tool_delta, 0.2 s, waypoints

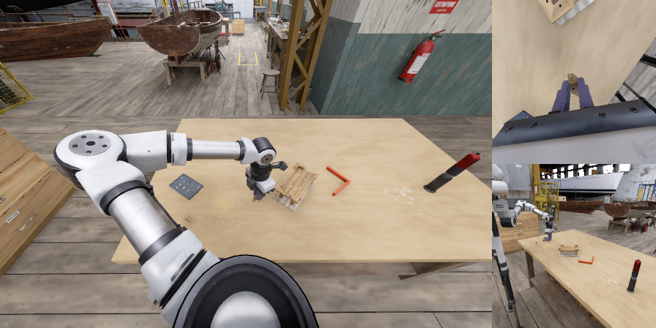R 47 540 354, 0 100 -1, 54 -1 -84, 16. Base. Head 0 46. Camera 675, 0 72 69, 100 0 0

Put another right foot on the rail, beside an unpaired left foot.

R585540502500501483492 B500500500
